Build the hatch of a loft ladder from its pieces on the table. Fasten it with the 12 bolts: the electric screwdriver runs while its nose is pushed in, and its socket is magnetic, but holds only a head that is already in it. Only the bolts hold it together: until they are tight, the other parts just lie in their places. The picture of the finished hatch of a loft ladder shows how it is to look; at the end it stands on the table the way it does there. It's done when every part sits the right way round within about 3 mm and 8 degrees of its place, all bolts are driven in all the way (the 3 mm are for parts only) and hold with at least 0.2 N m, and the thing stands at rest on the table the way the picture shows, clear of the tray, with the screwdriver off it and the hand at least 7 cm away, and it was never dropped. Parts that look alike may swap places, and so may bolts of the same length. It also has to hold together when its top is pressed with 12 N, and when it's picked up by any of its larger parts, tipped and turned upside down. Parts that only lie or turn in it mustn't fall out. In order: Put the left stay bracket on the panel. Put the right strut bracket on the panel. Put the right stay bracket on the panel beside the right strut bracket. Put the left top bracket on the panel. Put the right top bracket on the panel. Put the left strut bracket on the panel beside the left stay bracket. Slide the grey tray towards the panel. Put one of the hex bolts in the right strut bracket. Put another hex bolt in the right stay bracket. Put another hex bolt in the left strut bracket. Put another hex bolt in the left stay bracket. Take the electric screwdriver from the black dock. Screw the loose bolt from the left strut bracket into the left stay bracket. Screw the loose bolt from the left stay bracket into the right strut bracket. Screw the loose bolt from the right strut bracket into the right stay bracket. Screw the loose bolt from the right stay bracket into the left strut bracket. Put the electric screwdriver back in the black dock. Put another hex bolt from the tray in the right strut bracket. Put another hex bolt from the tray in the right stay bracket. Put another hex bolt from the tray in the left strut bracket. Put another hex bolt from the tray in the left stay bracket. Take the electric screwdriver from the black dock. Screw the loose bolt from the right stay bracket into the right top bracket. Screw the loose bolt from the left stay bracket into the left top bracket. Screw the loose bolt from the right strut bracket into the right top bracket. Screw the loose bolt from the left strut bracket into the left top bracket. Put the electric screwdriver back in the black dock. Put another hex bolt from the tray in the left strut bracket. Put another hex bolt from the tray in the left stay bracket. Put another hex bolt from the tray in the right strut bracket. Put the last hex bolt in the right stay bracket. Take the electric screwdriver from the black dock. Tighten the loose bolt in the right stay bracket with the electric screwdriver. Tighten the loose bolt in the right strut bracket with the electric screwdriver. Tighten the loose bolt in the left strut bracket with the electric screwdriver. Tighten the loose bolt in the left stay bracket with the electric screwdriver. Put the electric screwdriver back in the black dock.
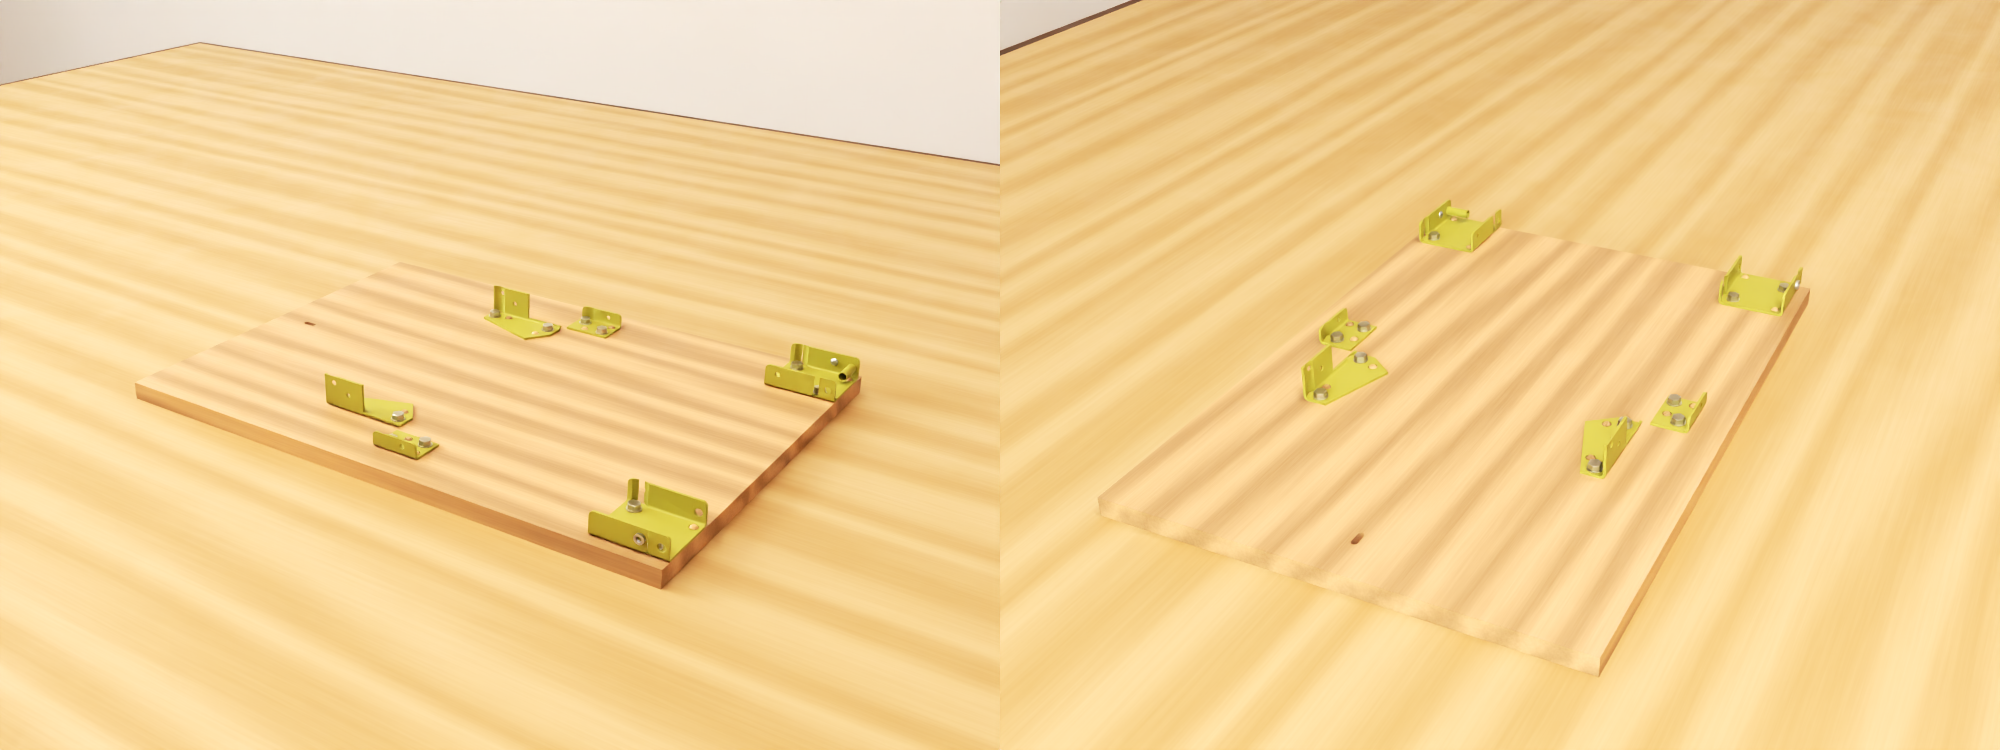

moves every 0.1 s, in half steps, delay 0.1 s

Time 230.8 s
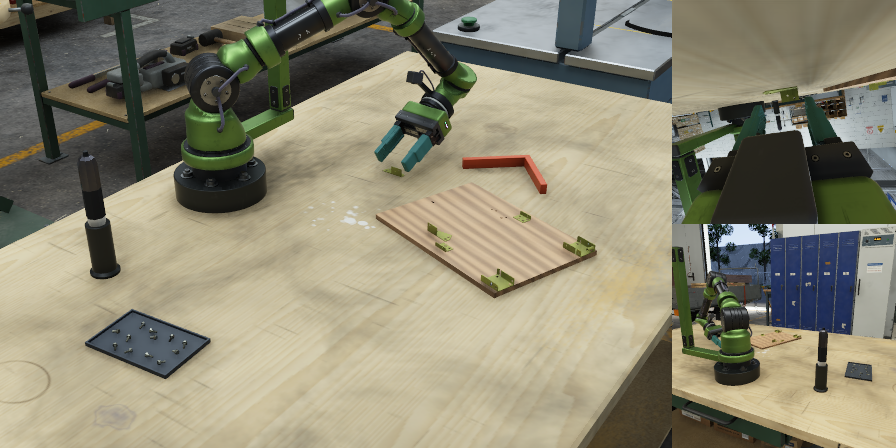C529 R521678637437549440569500428058e508598641

R504498498519548471500
R504500498516550468500
R504500498514550467500
R504500498512550467500
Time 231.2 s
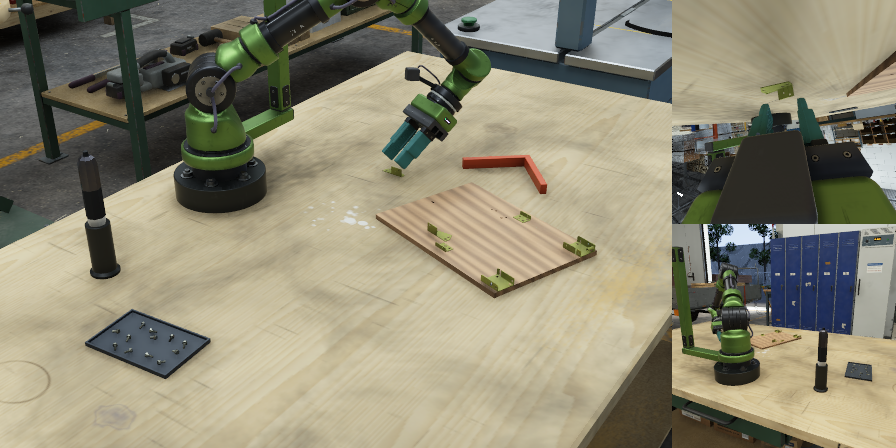C529 R522678636434570471540499408038e505588627

R504500498507550466500
R503500497503550465500
R503500497500550465500
R504500498497550465500
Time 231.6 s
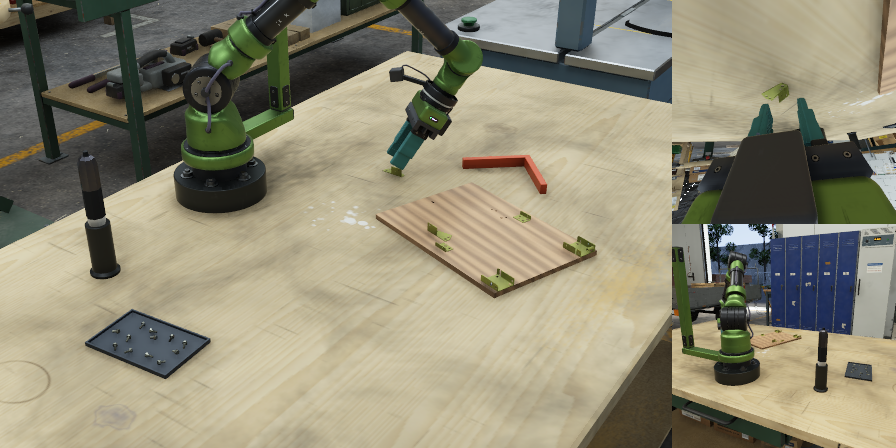C529 R522678636449586498502499400038e496577617

R504500498495548465500
R504498498492548465500
R504498498488550466500
R504500498485548469500
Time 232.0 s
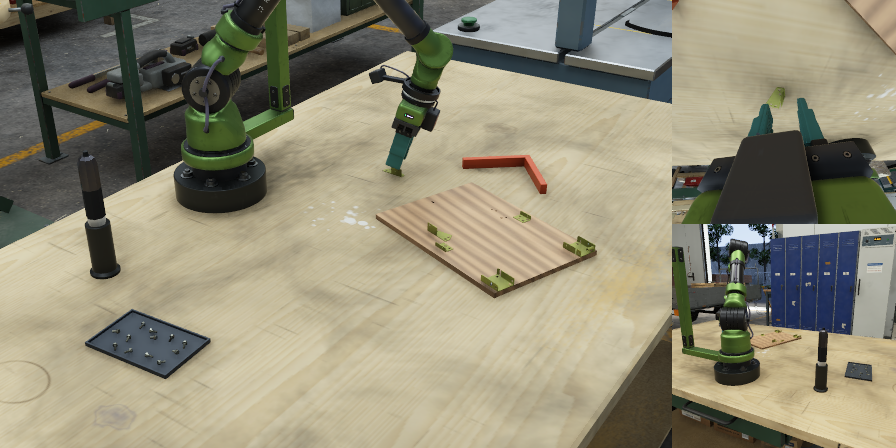C529 R523678635476597509465500406038e484567616

R504500498484542474500
R503500500487534479500
R501500499493522488500
R500500500496510496500
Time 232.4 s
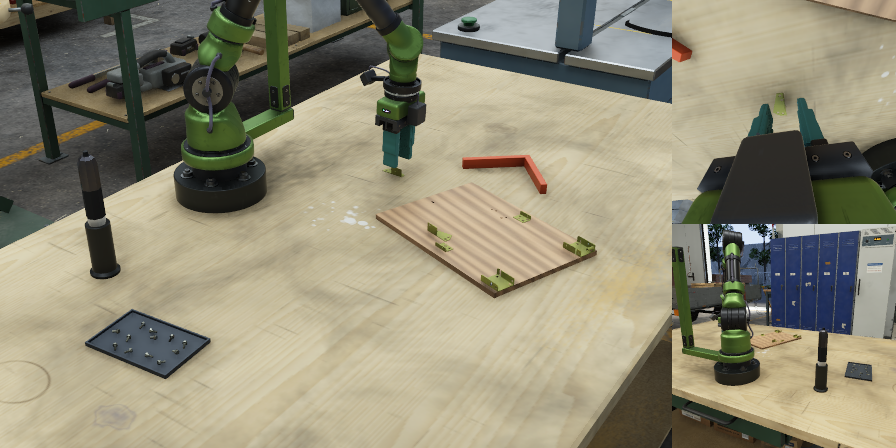C529 R524678635497600502437500422038e476562621

hold
R500500500499500499500
hold
hold
